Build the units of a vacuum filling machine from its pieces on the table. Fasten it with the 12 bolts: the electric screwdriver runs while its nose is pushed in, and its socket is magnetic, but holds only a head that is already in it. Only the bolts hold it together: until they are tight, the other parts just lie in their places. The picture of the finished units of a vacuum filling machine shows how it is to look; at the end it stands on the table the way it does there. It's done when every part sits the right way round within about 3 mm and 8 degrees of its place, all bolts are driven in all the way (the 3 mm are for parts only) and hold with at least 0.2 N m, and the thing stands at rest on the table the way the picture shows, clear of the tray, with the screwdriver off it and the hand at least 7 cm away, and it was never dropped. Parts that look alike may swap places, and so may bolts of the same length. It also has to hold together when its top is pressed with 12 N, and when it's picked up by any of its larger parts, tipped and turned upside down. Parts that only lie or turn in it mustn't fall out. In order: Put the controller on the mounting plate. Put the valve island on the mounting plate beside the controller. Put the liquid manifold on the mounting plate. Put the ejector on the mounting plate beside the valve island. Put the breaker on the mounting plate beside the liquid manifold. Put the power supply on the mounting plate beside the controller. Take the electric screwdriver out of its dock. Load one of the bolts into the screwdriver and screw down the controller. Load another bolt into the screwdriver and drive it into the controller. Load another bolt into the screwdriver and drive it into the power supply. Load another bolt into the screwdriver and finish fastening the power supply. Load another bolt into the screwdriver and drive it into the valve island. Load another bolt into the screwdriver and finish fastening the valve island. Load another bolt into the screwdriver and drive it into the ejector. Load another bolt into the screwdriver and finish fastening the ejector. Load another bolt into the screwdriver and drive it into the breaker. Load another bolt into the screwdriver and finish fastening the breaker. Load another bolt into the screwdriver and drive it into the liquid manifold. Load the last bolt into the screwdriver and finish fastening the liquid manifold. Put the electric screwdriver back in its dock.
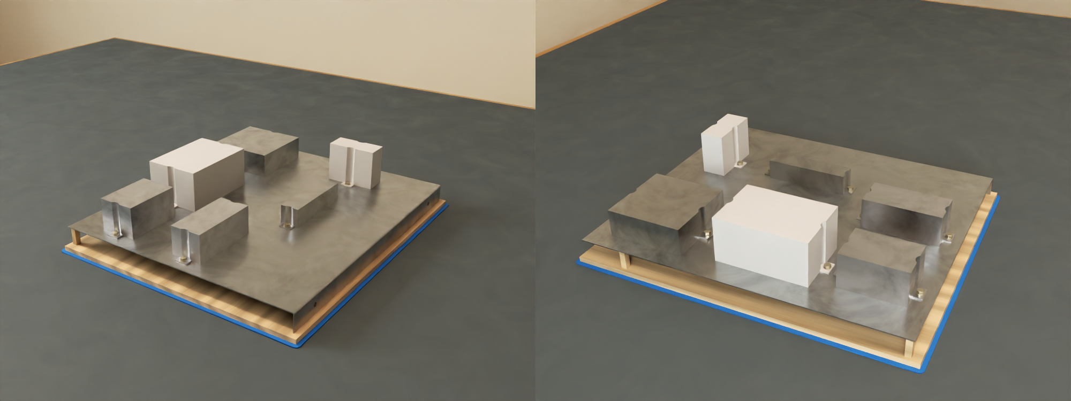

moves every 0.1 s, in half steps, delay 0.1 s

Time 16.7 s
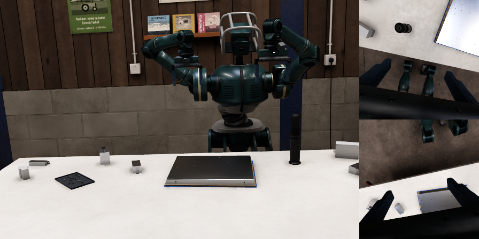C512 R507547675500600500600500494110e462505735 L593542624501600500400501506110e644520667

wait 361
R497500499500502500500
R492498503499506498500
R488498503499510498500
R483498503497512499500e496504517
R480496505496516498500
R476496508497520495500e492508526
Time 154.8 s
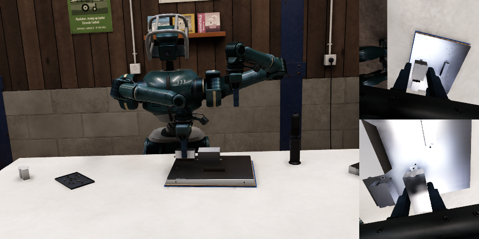C512 R500605593499600500487500401033e437543633 L554562614500600500487501401033e606532662

R499518498
hold
hold
hold
hold
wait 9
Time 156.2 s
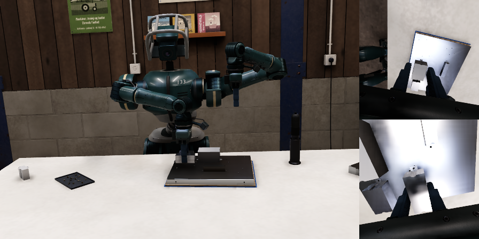C512 R499610592500600500487500401033e437546632 L554562614500600501487501401033e606532662

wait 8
R500500500
R500502500
R498506501
R498510501502500499500
R500514500
R499514498
R500514500
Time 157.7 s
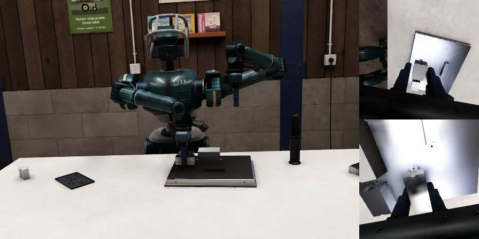C512 R499612592500600500487500401033e437547632 L554562614500600501487501401033e606532662

R500510500
R502508499
R502508499
R500508500
hold
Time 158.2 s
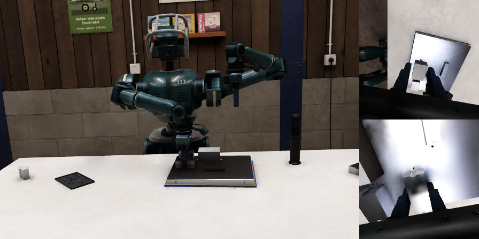C512 R499616592500600500487500401033e437549632 L554562614500600501487501401033e606532662

hold
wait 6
R499504498500500500514
R499504498500500500512
hold
hold
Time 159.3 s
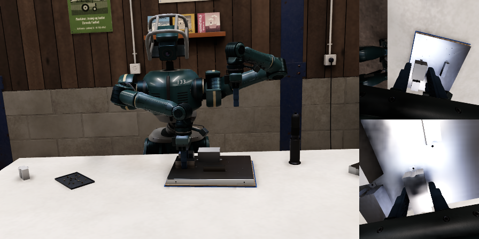C512 R499616592500600501487501401044e437549632 L554563614500600501487501401033e606532662

R501498502
R501490502
R500480500
R500468500
R500462500
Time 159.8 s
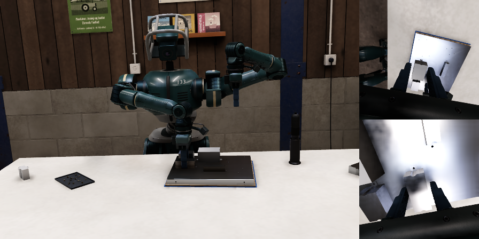C512 R499614592500600500487500401045e437548632 L554562614500600501487501401033e606532662

R498460501
R497462499
R499472498
R499482498
R500492500
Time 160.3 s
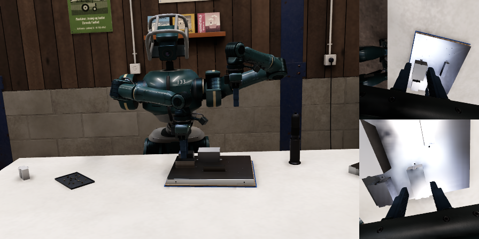C512 R499605592500600500487500401045e436543632 L554562614500600501487501401033e606532662

hold
hold
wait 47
R496500500
R481500500500498500500
R460498499500494500505
